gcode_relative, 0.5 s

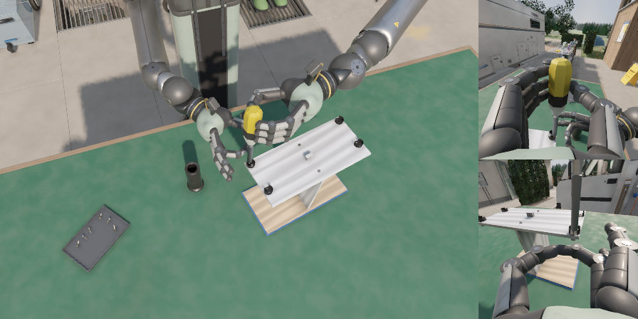R 489 -64 948, 85 50 -13, 51 -86 -1, 0, tips 0 -8 128, 23 78 145, 0 4 130, -23 77 145. L 523 -70 1112, 26 -97 0, -97 -26 0, 27, tips 0 24 144, 23 -21 146, 0 -20 146, -23 -20 147. Base. Camera 863 -233 1634, -46 18 -87, 33 94 2

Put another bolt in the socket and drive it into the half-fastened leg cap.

T2 G91 G1 X0.2 Y-0.1 Z-3.6 A0.0 B0.0 C0.0 S12.1
